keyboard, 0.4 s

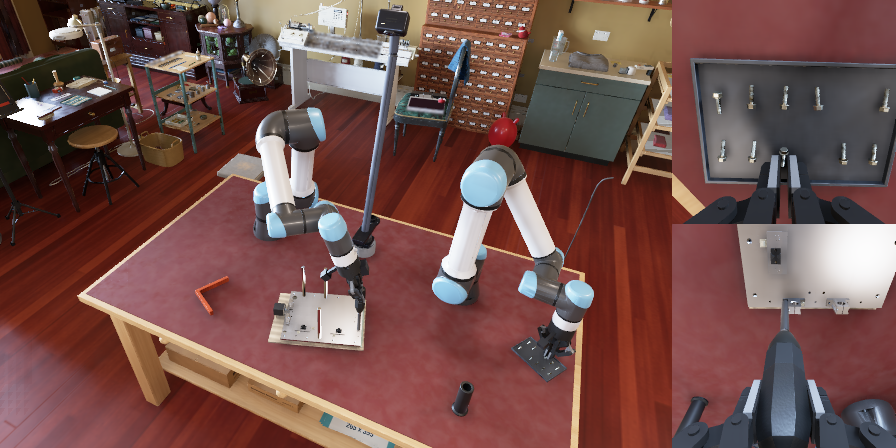R 95 1042 1000, 34 94 -3, 9 0 100, 32. L 724 1223 918, 0 100 0, -53 0 85, 5. Camera 1252, 1 61 79, 100 -2 0

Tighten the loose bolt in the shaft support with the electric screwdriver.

R> f1 x10 L> a2 f2 s2 x5
